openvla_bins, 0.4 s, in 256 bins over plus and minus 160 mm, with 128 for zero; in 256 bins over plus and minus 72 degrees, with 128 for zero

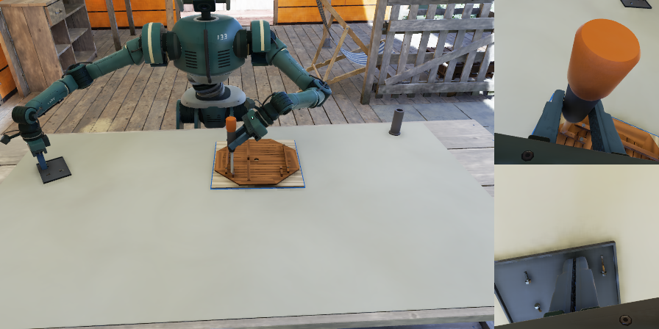R -762 4 1420, 1 83 55, -60 -44 67, 2. L -51 -73 1266, -78 60 19, -22 -55 81, 29. Base. Camera 793, -1 -83 -55

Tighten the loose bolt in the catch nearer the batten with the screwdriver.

128 128 128 128 128 128 0 129 127 129 128 128 128 0 128 128 128
